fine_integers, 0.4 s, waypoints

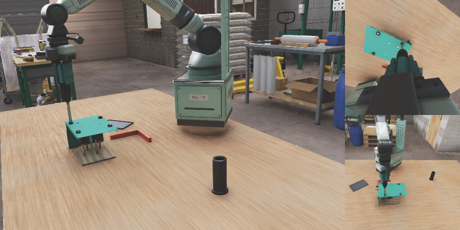R 424 364 283, 1 -1 -100, 99 -16 1, 34. Camera -294 1335 479, 30 -91 -29, -95 -30 -5
42356,36350,28308,23771,20304,-79,3380

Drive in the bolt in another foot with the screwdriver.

42355,36343,28008,23793,20314,-40,2367
